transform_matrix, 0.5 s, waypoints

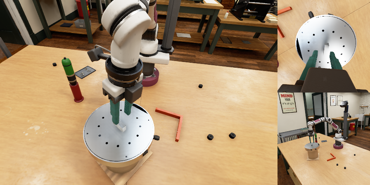R 481 -30 237, -5 -8 -100, 82 -57 0, 32. Camera 715 33 552, -72 -6 -69, -13 99 5
matrix: 0.567 0.822 -0.051 0.481 0.818 -0.569 -0.076 -0.030 -0.092 0.001 -0.996 0.237; gripper: 0.032

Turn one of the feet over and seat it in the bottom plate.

matrix: 0.165 0.985 -0.045 0.434 0.982 -0.160 0.098 0.112 0.089 -0.060 -0.994 0.194; gripper: 0.036
